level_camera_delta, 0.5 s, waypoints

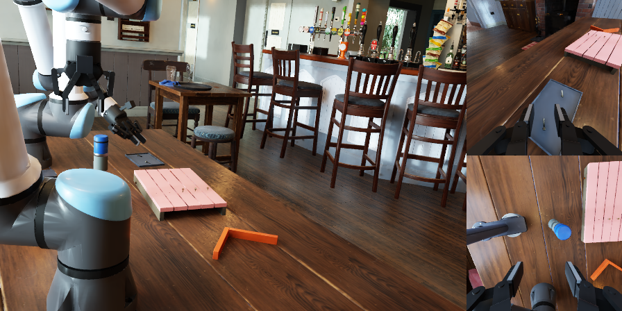R -330 196 1012, 1 100 0, 93 0 36, 64. L -317 408 1587, 76 56 -33, -42 2 -91, 32. Camera 1239, 3 27 96, 100 -10 0

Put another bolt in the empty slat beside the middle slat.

R500500500 L491526506498499501500
